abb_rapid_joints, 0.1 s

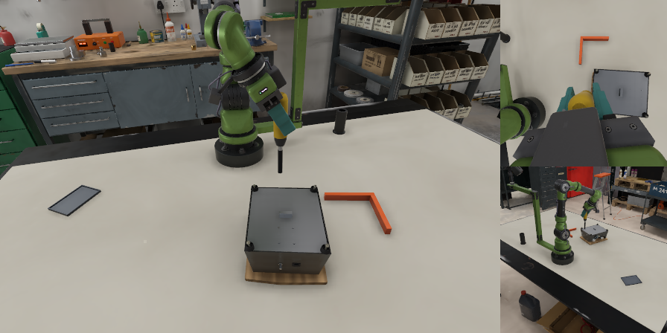R joints 9 -3 -1 115 5 90 -134, 310 53 251, 3 51 -86, 100 -5 0, 35. Camera 825 -128 505, -82 16 -56, 22 97 -4
MoveAbsJ [9.5,-3.0,-1.2,114.8,4.9,89.8,-134.4], vmax, fine, tool0;
g_MoveTo 34.9;

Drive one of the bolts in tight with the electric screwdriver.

MoveAbsJ [12.9,-2.1,-4.9,113.8,4.2,89.6,-134.1], vmax, fine, tool0;
g_MoveTo 0.0;
